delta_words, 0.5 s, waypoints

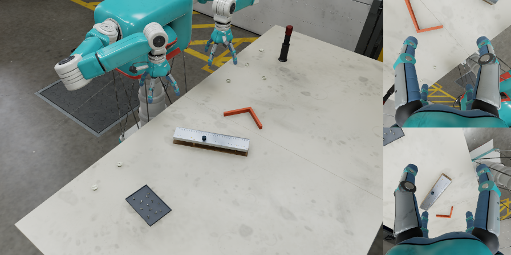R -115 806 1028, 0 100 1, 37 0 93, 126, tips 0 -73 123, 72 0 123, 0 72 123, -72 0 123. L 121 810 1251, 0 100 0, -63 0 -78, 126, tips 0 73 123, 73 0 123, 0 -73 123, -73 0 123. Base. Camera 1091, 0 70 71, 100 0 0

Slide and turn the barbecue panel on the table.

R right 128 down 119 near 10 ccw 33i500500500 L down 1 tipaway 0 B500500500
